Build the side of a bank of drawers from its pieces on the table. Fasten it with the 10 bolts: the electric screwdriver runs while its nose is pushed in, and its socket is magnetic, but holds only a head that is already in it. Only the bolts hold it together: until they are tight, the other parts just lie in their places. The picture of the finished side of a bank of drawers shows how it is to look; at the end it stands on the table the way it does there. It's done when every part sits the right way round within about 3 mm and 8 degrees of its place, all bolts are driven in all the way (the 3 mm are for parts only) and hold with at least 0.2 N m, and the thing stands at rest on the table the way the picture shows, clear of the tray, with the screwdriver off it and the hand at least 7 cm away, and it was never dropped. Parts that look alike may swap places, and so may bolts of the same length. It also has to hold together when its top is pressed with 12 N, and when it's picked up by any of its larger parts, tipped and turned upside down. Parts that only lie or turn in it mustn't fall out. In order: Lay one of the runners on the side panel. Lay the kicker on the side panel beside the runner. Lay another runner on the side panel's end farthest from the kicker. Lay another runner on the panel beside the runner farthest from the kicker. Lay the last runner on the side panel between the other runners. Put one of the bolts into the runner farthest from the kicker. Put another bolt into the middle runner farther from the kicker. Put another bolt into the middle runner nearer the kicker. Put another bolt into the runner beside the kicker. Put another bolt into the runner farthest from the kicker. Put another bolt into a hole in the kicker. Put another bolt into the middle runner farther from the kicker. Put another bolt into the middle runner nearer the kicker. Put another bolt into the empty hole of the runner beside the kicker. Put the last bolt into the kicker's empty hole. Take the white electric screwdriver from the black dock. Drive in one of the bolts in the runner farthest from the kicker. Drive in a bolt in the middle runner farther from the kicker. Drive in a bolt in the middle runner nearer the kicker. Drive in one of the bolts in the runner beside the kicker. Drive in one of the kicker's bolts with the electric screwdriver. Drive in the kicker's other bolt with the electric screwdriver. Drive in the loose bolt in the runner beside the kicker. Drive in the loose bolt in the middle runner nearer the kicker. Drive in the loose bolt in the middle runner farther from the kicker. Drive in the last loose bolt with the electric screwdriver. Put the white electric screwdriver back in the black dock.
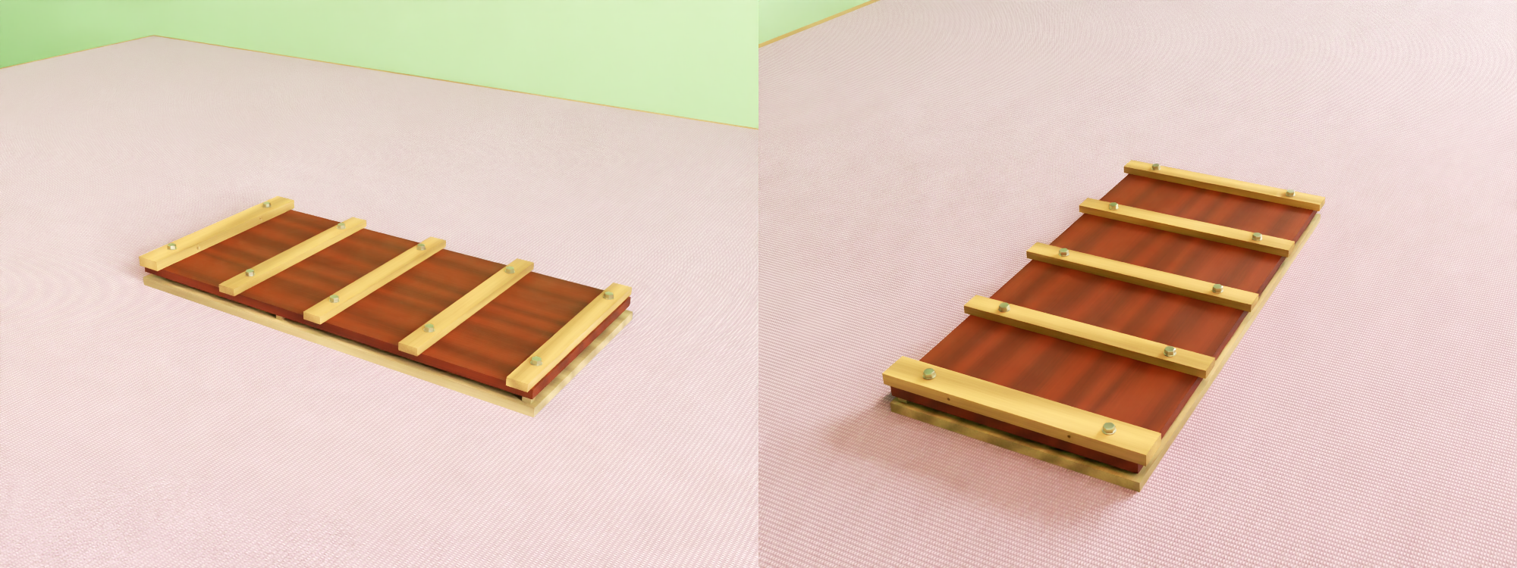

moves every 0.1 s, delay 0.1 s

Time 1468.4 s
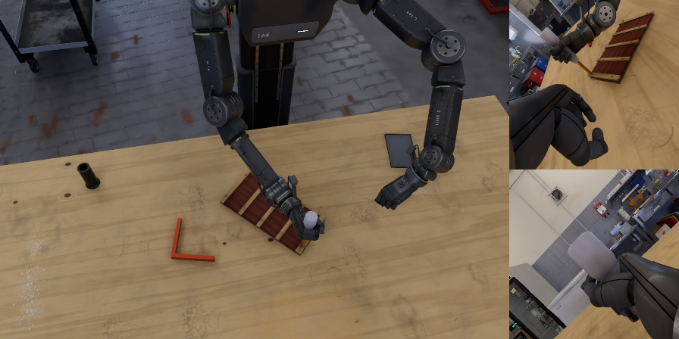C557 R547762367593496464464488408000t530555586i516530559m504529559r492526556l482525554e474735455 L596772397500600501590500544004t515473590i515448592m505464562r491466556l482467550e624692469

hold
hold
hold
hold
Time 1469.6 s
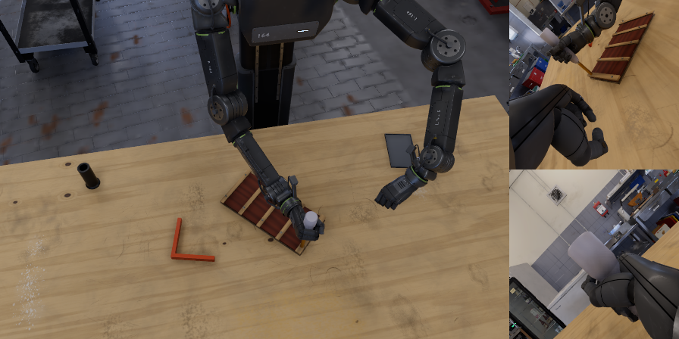C557 R547762367593496464463488408000t530555585i516530559m505529559r492526556l482525554e477737458 L596772397500600501590500544004t515473590i515448592m505464562r491466556l482467550e624692469

R501499504497500502500
R505499507495500505500
R509500510492499508500
R513503514489499511500t498504498
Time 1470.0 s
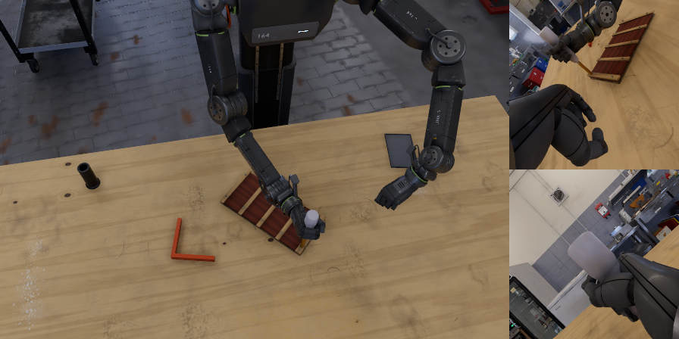C557 R548762368593497464464485408000t530555585i516530559m505529559r493525556l482524554e477737459 L596773397500600501590500544004t515473590i515448592m505464562r491466556l482467550e624692469

R516506516487499514500e509498499
R517507518486500515500
R518508517486500516500e509496497
R515506516487499514500
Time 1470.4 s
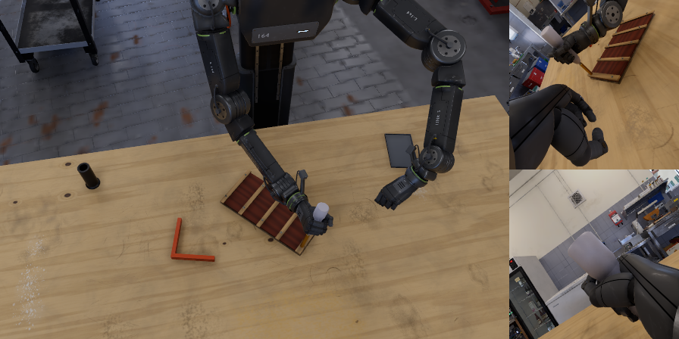C557 R554763372593507464468468411000t530555585i516530559m505529559r493526556l482524554e480738460 L596772397500600501590500544004t515473590i515448592m505464562r491466556l482467550e624692469

R511503513490499511500
R506496510
R502490508e493503502
R492486507502500497500t499504498
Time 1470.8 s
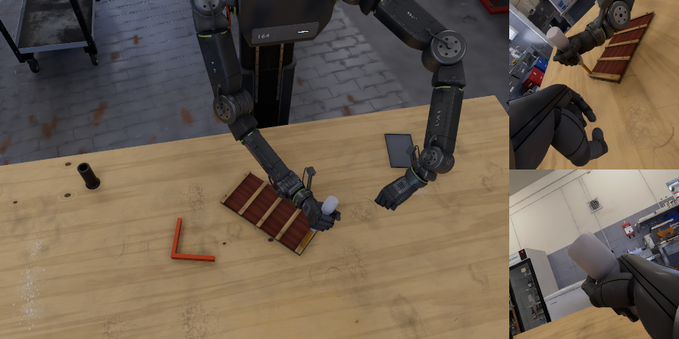C557 R558766377591515463474453416000t530555585i516530559m505529559r493526556l482525554e481738461 L596773397500600501590500544004t515473590i515448592m505464562r491466556l482467550e624692469

R482483506505500494500
R469482504509500489500m501510488
R459482502511500486500
R452483501512500484500i502508487
